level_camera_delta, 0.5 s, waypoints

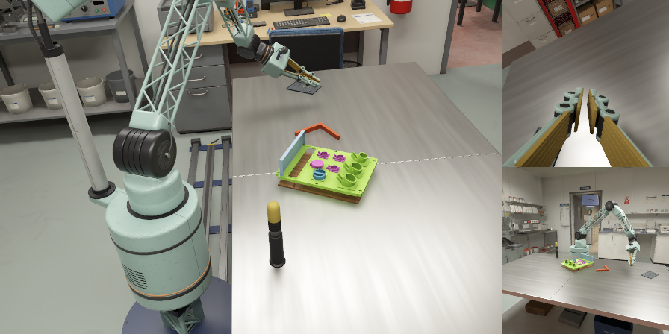R 212 839 1847, 82 57 1, -30 44 -84, 10. Base. Camera 1708, -5 57 82, 100 9 0

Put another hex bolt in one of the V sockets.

R499533615457451482500
